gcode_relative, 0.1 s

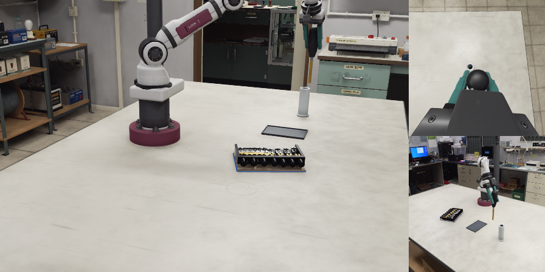R 446 417 284, 7 43 -90, 99 -14 1, 36. Camera 661 -1350 532, -32 89 -33, 94 34 1

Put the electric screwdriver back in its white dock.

G91 G1 X-6.7 Y12.1 Z-12.4 A0.3 B0.4 C-0.7 S0.2
